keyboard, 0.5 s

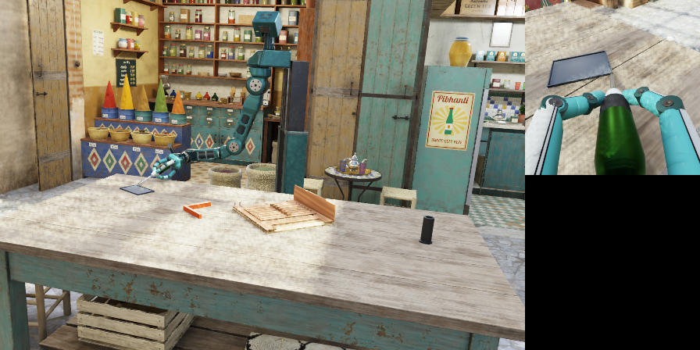R -509 549 2239, -70 42 -58, -34 52 78, 23, tips 0 -19 151, 18 10 151, -18 10 151. Base. Camera 605, 1 23 97, 100 -5 0

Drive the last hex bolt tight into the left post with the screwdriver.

> d14 r1 w12 x15
